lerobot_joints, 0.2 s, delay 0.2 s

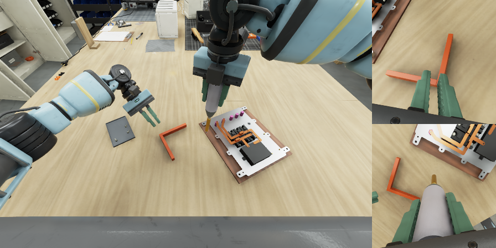R joints 127 24 -82 97 -80 100 100, 485 -76 267, 1 0 -100, -42 -91 0, 36. L joints 97 26 -72 59 -63 93 -123, 544 122 91, -45 -58 -68, -53 79 -32, 12. Torso joints 391. Base. Head 0 52. Camera 195 0 527, 61 0 -79, 0 -100 0
{"right_j1.pos": 127.3, "right_j2.pos": 23.9, "right_j3.pos": -82.4, "right_j4.pos": 97.4, "right_j5.pos": -80.0, "right_j6.pos": 99.9, "right_j7.pos": 99.7, "right_grip.pos": 33, "left_j1.pos": 97.0, "left_j2.pos": 26.3, "left_j3.pos": -72.2, "left_j4.pos": 59.4, "left_j5.pos": -63.4, "left_j6.pos": 93.4, "left_j7.pos": -123.0, "left_grip.pos": 11, "t1.pos": 390.6, "forward.pos": 0.0, "left.pos": 0.0, "turn_left.pos": 0.0, "pan.pos": 0.0, "tilt.pos": 52.1}

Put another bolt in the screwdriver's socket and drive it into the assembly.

{"right_j1.pos": 125.9, "right_j2.pos": 39.7, "right_j3.pos": -80.6, "right_j4.pos": 112.5, "right_j5.pos": -78.5, "right_j6.pos": 100.9, "right_j7.pos": 99.1, "right_grip.pos": 18, "left_j1.pos": 100.7, "left_j2.pos": 38.7, "left_j3.pos": -77.6, "left_j4.pos": 80.5, "left_j5.pos": -84.0, "left_j6.pos": 88.3, "left_j7.pos": -135.4, "left_grip.pos": 12, "t1.pos": 390.7, "forward.pos": 0.1, "left.pos": -0.1, "turn_left.pos": 0.0, "pan.pos": -0.1, "tilt.pos": 52.1}
